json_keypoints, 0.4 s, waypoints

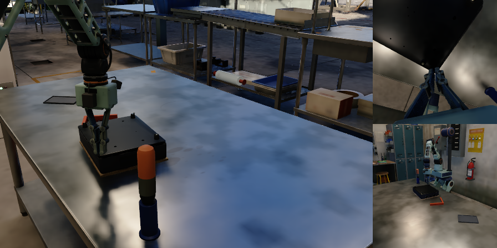R 416 294 90, -6 -5 -100, 63 -77 0, 4. Base. Camera 84 -580 532, 54 75 -38, 81 -59 -1
{"arm": {"points": [424.1, 300.3, 209.7, 408.8, 303.5, 90.1, 424.2, 284.6, 90.1]}, "base": [0.0, 0.0, 0.000]}

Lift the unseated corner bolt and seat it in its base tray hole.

{"arm": {"points": [423.9, 302.4, 209.6, 410.0, 301.6, 90.0, 424.7, 288.0, 90.1]}, "base": [0.0, -0.1, 0.000]}
